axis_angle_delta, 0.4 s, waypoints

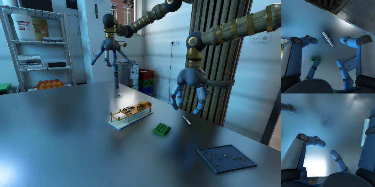R 560 -335 238, 0 0 -100, 73 68 0, 30, tips 0 -25 163, 146 0 158, 0 24 163, -146 0 158. L 422 199 100, 0 0 -100, -93 38 0, 109, tips 0 68 179, 60 0 179, 0 -61 179, -61 0 179. Base. Camera 945 519 345, -57 -76 -32, -80 60 1

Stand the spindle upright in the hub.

right position: 0.0 0.0 0.0; rotation: -1.00 -0.04 -0.04 0.1; gripper: 3.0; thumb: 0.0 0.0 0.0; index: 0.0 0.0 0.0; middle: 0.0 0.1 0.0; ring: 0.0 0.0 0.0
left position: -0.2 0.5 -1.4; rotation: 0.00 0.02 1.00 11.8; gripper: 7.2; thumb: 0.0 -2.0 0.0; index: -1.9 0.0 0.0; middle: 0.0 1.9 0.0; ring: 2.0 0.0 0.0
base: 0.0 0.0 0.0
